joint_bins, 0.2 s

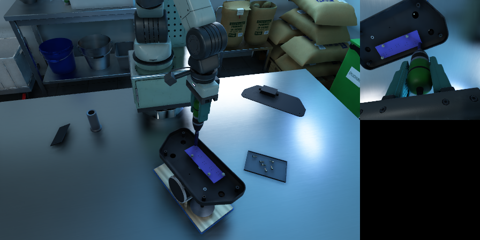R joints 7 18 24 123 -12 41 -78, 371 58 1033, 0 -1 -100, -98 -22 0, 36. Camera 883 -114 1517, -70 16 -69, 20 98 2

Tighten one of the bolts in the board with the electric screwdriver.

128 129 127 129 127 126 129 70
